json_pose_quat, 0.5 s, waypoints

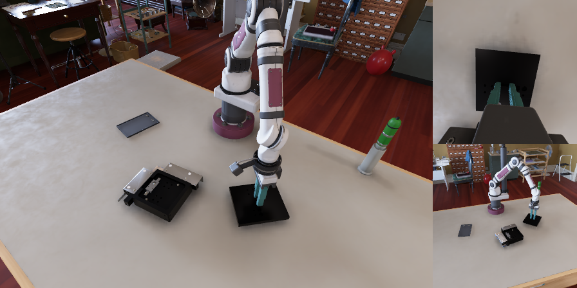R 278 276 43, 0 0 -100, 69 73 0, 18. Camera 693 424 652, -59 -43 -68, -60 80 1
{"arm": {"position": [0.278, 0.276, 0.043], "rotation": [0.000, 0.370, 0.929, 0.001], "gripper": 0.018}}

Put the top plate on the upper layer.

{"arm": {"position": [0.319, 0.233, 0.089], "rotation": [-0.001, 0.557, 0.830, 0.002], "gripper": 0.000}}
